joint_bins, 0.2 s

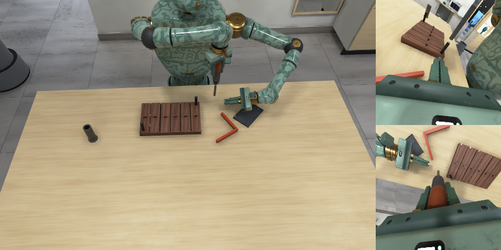R joints 133 -10 -84 71 -108 123 12, 438 120 295, 0 0 -100, 50 -87 0, 34. L joints 82 71 -92 107 -35 62 -105, 448 183 91, -7 -96 -25, -96 0 27, 2. Torso joints 188. Base. Camera 1361 -21 1190, -58 0 -82, 2 100 -1

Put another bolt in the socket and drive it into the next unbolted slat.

129 128 128 128 128 128 128 0 119 122 131 125 149 133 72 0 127 128 128 128
